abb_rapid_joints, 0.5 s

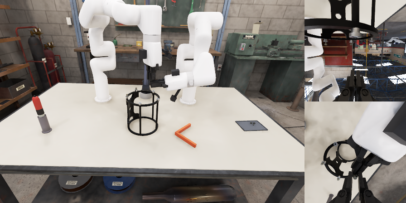R joints 30 9 16 91 -2 81 107, 429 39 326, 0 0 -100, 87 50 0, 13. L joints -8 -6 14 142 89 81 45, 429 61 282, 0 -99 -16, 100 0 0, 4. Camera 1145 40 559, -89 1 -46, 0 100 3
T_ROB_R: MoveAbsJ [30.2,8.7,16.3,90.8,-2.4,80.7,106.8], vmax, fine, tool0;
T_ROB_R: g_MoveTo 13.3;
T_ROB_L: MoveAbsJ [-8.1,-5.9,13.8,141.5,88.8,80.7,45.0], vmax, fine, tool0;
T_ROB_L: g_MoveTo 3.7;

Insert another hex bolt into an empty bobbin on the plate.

T_ROB_R: MoveAbsJ [30.2,8.7,16.3,90.8,-2.4,80.6,106.8], vmax, fine, tool0;
T_ROB_R: g_MoveTo 0.3;
T_ROB_L: g_MoveTo 0.0;
